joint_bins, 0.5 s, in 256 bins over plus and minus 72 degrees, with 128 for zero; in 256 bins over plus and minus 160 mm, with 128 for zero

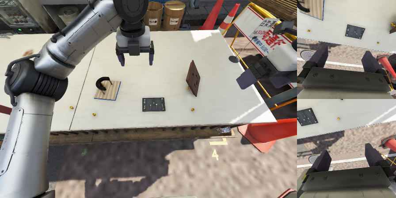R joints 106 67 -72 117 112 -115 56, 389 -342 362, 0 0 -100, 0 -100 0, 94. L joints 94 15 -66 86 93 -115 73, 524 28 335, 0 0 -100, 0 -100 0, 94. Torso joints 230. Base. Head -2 63. Camera 223 -3 599, 45 -2 -89, -4 -100 0

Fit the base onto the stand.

128 128 128 128 128 128 128 255 128 128 128 128 128 128 128 255 128 128 59 128 128 128
